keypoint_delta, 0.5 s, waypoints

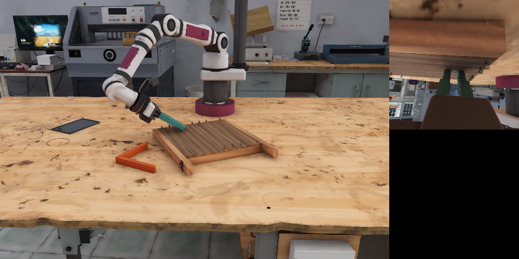R -50 338 1013, 79 57 24, -29 0 96, 12. Camera 384, 0 33 94, 100 1 0

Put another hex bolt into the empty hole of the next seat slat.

R500501500498500507502500493
